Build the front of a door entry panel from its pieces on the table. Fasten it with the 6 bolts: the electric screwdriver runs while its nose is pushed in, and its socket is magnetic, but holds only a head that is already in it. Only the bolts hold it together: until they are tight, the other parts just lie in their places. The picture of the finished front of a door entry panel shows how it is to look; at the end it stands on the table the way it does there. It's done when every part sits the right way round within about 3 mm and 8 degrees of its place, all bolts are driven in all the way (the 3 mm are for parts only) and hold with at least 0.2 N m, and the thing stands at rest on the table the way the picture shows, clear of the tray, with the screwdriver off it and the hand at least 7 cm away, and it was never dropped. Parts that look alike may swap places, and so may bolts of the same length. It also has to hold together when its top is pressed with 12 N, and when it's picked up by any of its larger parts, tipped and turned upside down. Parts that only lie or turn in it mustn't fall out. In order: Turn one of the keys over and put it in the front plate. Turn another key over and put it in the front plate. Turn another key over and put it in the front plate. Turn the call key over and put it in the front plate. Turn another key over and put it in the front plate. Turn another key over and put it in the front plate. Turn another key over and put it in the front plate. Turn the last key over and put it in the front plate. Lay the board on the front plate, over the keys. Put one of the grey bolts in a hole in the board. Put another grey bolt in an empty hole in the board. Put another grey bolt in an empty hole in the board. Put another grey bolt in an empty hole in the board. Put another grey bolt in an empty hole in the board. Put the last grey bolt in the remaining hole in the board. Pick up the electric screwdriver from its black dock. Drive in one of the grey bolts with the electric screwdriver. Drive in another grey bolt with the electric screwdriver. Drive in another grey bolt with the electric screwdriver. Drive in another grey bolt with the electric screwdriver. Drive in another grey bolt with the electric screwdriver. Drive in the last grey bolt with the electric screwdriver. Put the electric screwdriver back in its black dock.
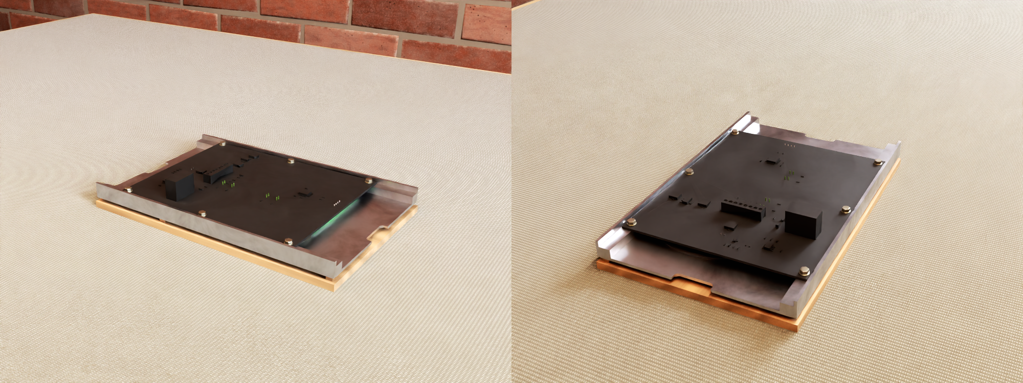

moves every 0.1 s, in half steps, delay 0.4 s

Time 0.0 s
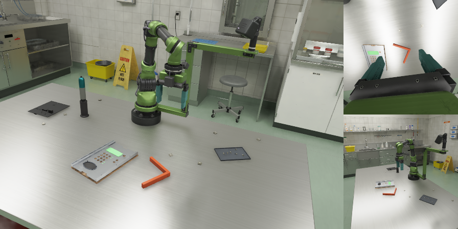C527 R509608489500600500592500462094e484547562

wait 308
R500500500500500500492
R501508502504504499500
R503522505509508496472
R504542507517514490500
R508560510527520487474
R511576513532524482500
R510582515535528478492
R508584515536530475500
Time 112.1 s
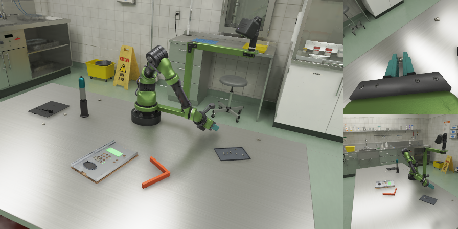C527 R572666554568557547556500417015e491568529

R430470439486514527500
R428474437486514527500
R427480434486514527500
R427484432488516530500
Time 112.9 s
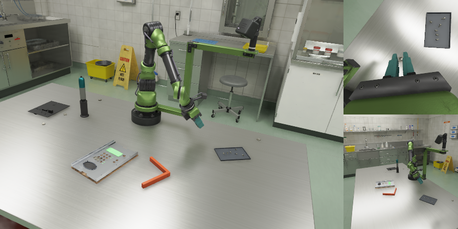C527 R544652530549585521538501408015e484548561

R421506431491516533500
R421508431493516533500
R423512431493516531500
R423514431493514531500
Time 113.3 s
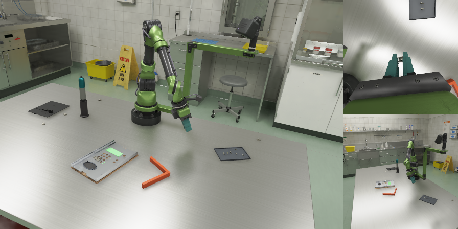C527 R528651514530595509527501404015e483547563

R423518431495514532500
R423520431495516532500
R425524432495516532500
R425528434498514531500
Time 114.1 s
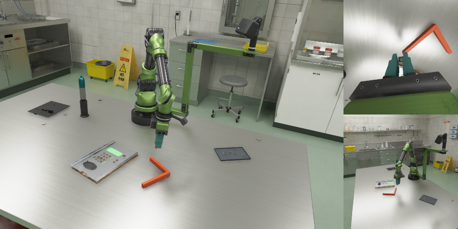C527 R494659484484599501503501400015e488555545

R460544464500508516500
R481540480
R494528490499500496500
R503516497498500485500
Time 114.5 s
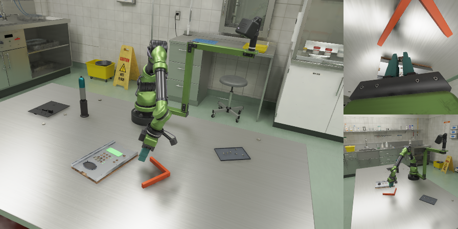C527 R479667472464593504492501400015e493567531

R510508503498500477500
R512504501497500472500
R512504501499500473500
R512504501499500473500
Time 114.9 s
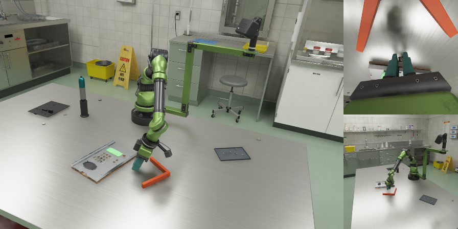C527 R477674469465594503491500400015e492571527

R514504502498500470500
R512506501498500470500
R510506503499500473500
R508506502499500475500
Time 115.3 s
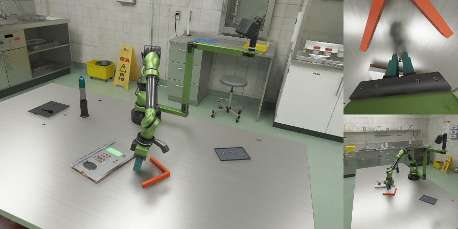C527 R479674469484599502491500400015e484568528

R508506502499500479500
R506506502500500485500
R503506503500500492500
R501504502501500496515
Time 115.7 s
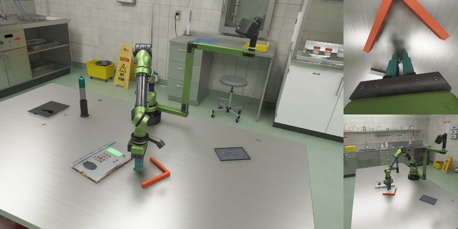C527 R480674468504600500491500400016e475567529

R501504502501500498508
hold
hold
hold
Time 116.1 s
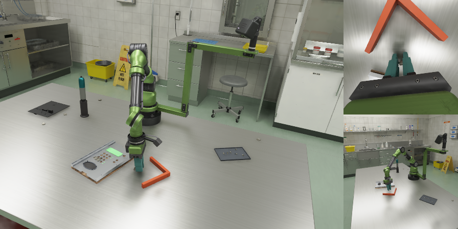C527 R481674468511599499491500400015e472567529

R500502500
R500500500499500502500
R498496499500500506500
R496492501503498513500
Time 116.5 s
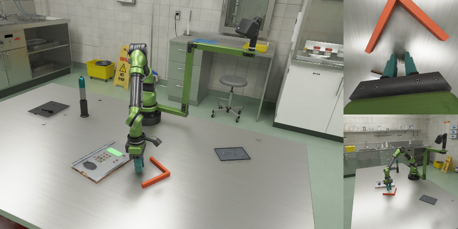C527 R481675469511599499491500400023e472567529

R491488502503500526500
R485486502504500538506
R481488501505500549500
R479490501504500553500
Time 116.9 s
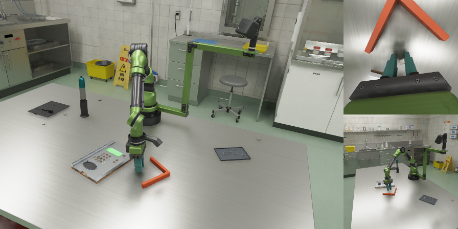C527 R481674469506600500491501400023e474567529

R483490502503500542500
R487494501502500530500
R494498500
hold
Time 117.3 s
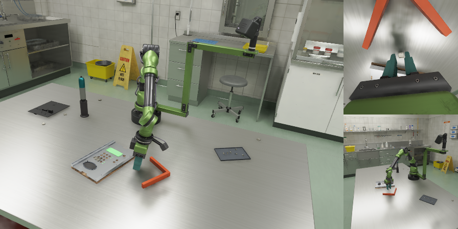C527 R477671469472596503491501400023e489568528

hold
hold
hold
hold
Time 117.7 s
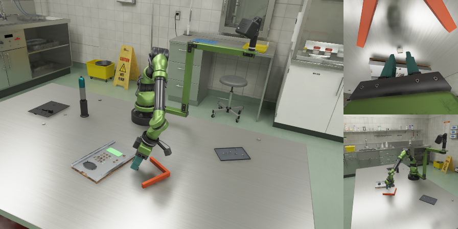C527 R475670469460592504491501400029e494570528

hold
hold
R500500500499500502500
hold
R500500500500500500500
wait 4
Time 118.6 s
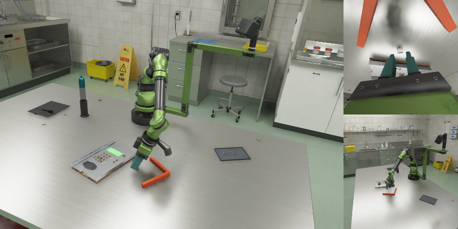C527 R475670469460591504491500400029e494570528

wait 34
R500502500500500494500
R500504500498500483500
R500508500498500468500
R500510500496502455500
R500510500496502453500
R499512498496502462500
R498512499496500476500
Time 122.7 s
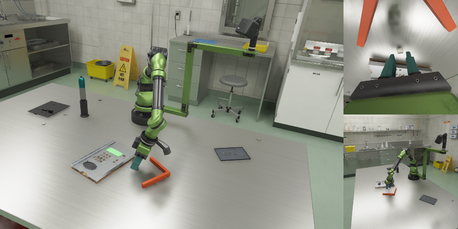C527 R475671469468595503491501400029e488568528

R500508500499500489500
hold
R502502501500500500497
hold
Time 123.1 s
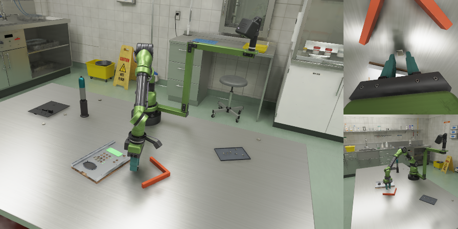C527 R475674469498600501490501401029e475567529

R500500500
hold
R498500499500500500497
R500500500
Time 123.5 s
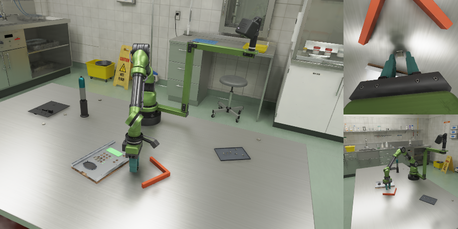C527 R475674469500600501490501401029e475567529

R500500500500500500497
hold
R500500500500500500497
hold
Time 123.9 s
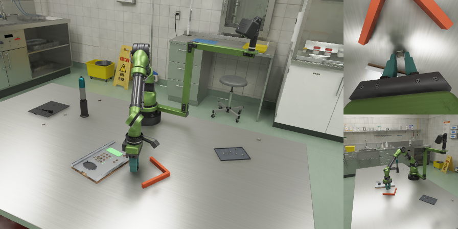C527 R475674469500600500490501401024e475567529

R500500500500500500497
hold
R500500500500500500497
hold
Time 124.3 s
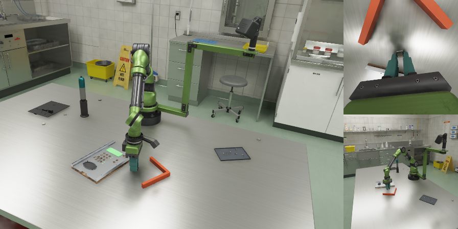C527 R475674469500600500490501401018e475567529

hold
R500496500
R500488500
R498478499500496500500
R494468500500490500500e488486515
R487466501500476500500
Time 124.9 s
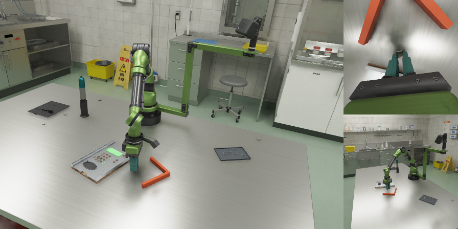C527 R475674469500600500490501401015e475567529

R477472500500456500500
R467480499500436500500
R462488502500422500500
R460492502500416500500
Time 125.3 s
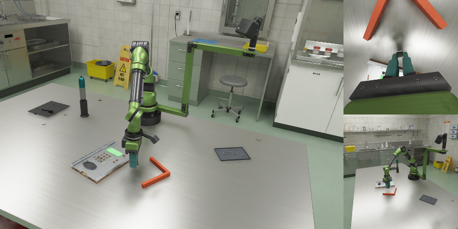C527 R474668469500600500499500400015e473564532

R460492502502414501500
R462492504502412501500
R462494504500412500500
R462498504500412500500
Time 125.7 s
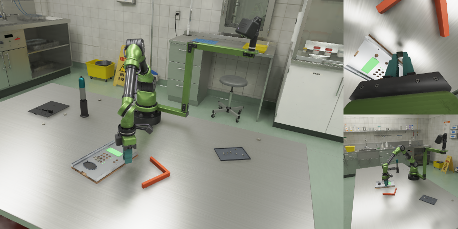C527 R466665469500600500552500415015e466563534

R462500504500412500500
R463504506500412500500
R462506508500414500500
R462506508500414500500
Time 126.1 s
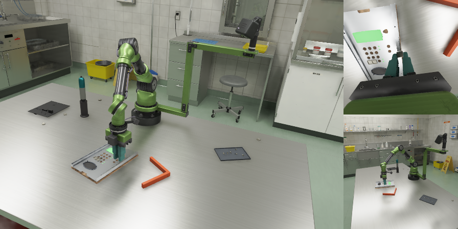C527 R457663470500600501594500465015e458564535

R464506511500412500500e459510514
R464508511500416500500
R466512511500424500500
R475516510500440500500
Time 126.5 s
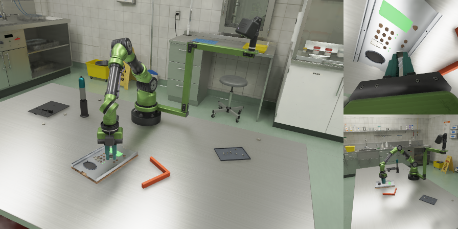C527 R449664472500600501596500530015e451565537

R482520505500460500500
R491518502500478500500
R496514501
R500508500500498500500
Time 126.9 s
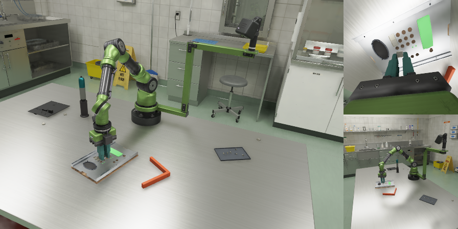C527 R442667474500600500565499576015e443568539

hold
hold
R500500500
hold
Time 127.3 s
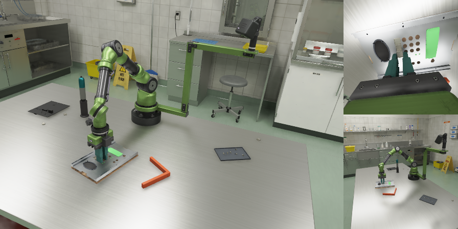C527 R441670474500600501557499582015e442569539

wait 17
R502502499
R503504497500498500500
R503506497
R501508498
R500508500
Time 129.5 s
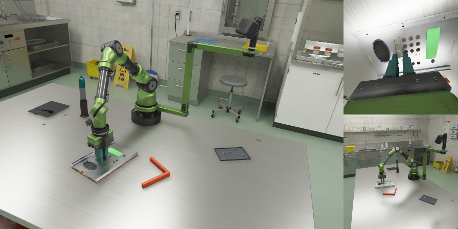C527 R441670474500600500557499582015e442569539

R500506500
R500504500
R500502500500500500504
hold
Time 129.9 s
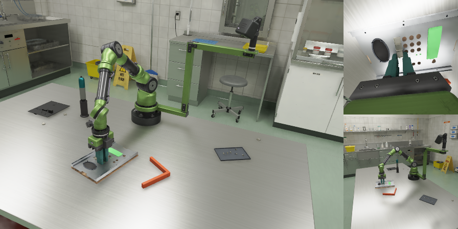C527 R441672474500600501556499583015e442570538

hold
R500496500
R500492500500500500504
R500486500
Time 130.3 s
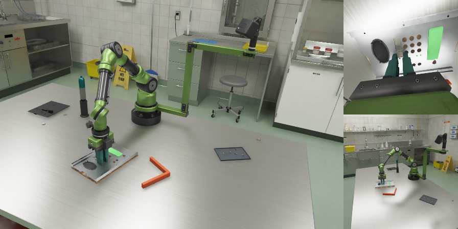C527 R441672474500600501556499583015e442570538

R500482500500500500506
R500480500
R500484500
R500492500
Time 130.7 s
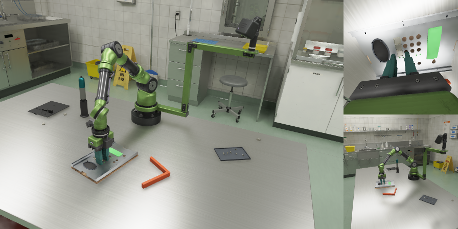C527 R441671474500600501556499583023e442570538

hold
hold
hold
hold
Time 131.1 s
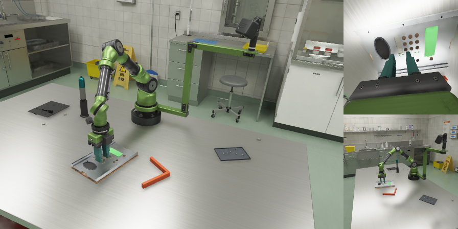C527 R441667474500600501556499583029e443568539

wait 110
R498494501
R495484503
R487472511501500504506
R470460525506498510500
R452458539509496513514
R439462550510496515500
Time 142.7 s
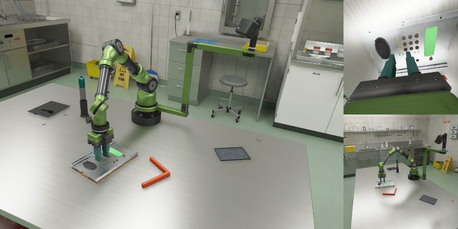C527 R441666474500600501556499583029e443567540

R428468557514494518500
R425472560513494520500
R425476562513496522500
R422478564513494522500
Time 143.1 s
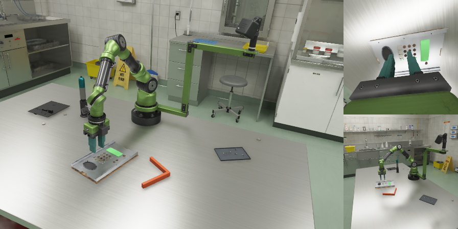C527 R431657482491599506554500584043e445562546

R422482564515494523500
R421486561515496523500
R423490560513494522500e497494518
R423492562513494522500
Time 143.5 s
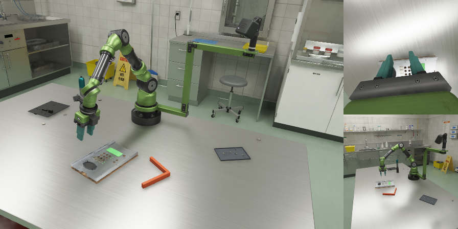C527 R415652496475596514550500586043e448557552

R423494562513494522500
R423498562511494522500
R422500564510494524500
R423502562510494524500
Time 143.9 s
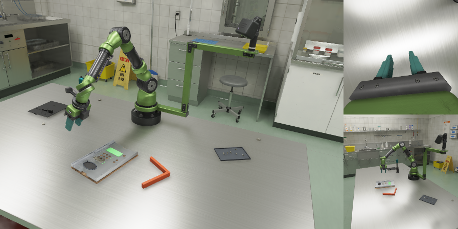C527 R397649509459588522547500588043e448555556

R423506560510494524500
R425510562510496524500
R427512563510496524500
R427514563510494524500e471516498
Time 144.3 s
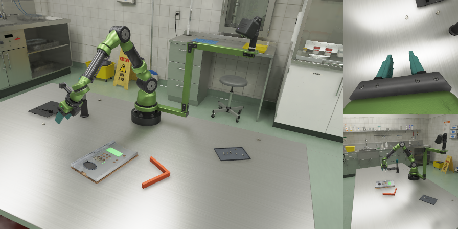C527 R380649523443578526542500591043e447555558

R427518561510494524500
R426524559508494523500
R431528556509494521500
R441534548507496519500
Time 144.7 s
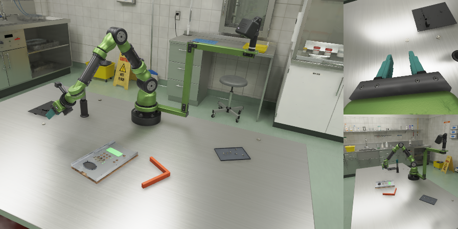C527 R364652537430565530539500592043e442558557

R455538535505498514500
R473540522502498509500
R487536509500498506500
R495526503
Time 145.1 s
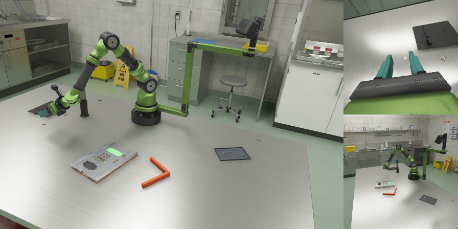C527 R349658549420551530535499594043e433565554

R500514500
hold
hold
hold
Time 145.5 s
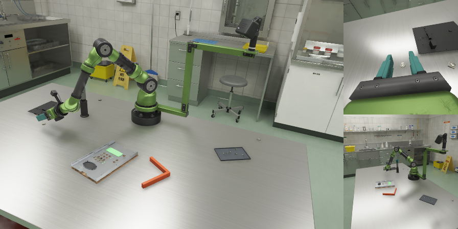C527 R345666552417547530534500594043e428571552

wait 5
R500502500
hold
R500500500
hold
hold
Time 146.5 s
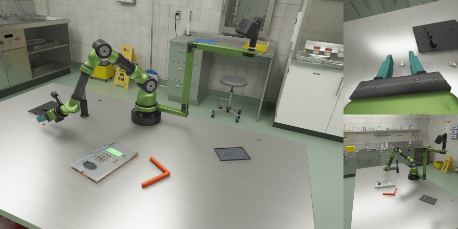C527 R345667552417547530534500594043e427572551

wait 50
R500500500500500500496
R498504499
R498510499
R498516499500500500496
R498524499
R498524499500500500496e486518498
R498518499
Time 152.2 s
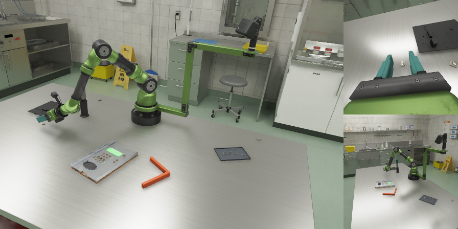C527 R345667552417547530534500594039e427573551

R499512502500500500496
R500506500
R500504500501500498497
hold
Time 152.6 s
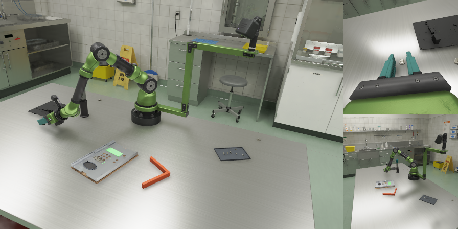C527 R344672552417547530534500594032e424576550

R501504498500500500500
hold
hold
hold
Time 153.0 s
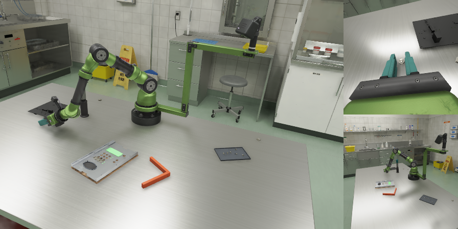C527 R344672552417547530534500594024e424576550

hold
R500502500
R500500500
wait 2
R500500500500500500497
R500500500500500500508
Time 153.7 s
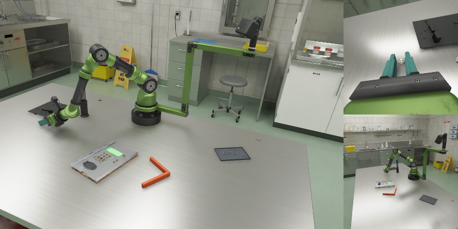C527 R344672552417547530534500594025e424576550

hold
R500500500500500500497
hold
hold
hold
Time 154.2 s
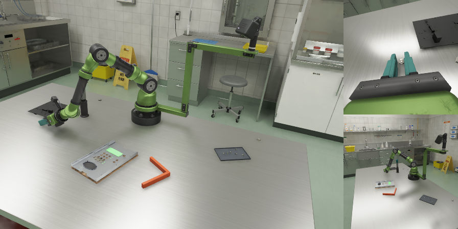C527 R344672552417547530534500594022e424576550

R500500500500500500497
hold
R500500500500500500497
hold
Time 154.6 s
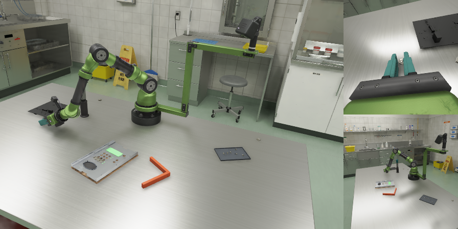C527 R344672552417547530534500594019e424576550

hold
R500498500500500500496
R500490500500500500508
R500482500
R500480500
R500482500
R500490500
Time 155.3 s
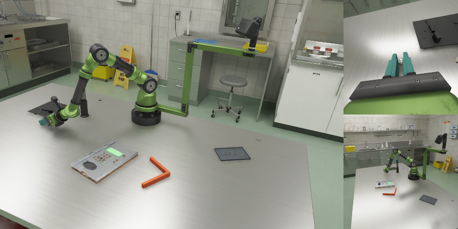C527 R344672552417547530534500594016e425576550

hold
hold
hold
hold
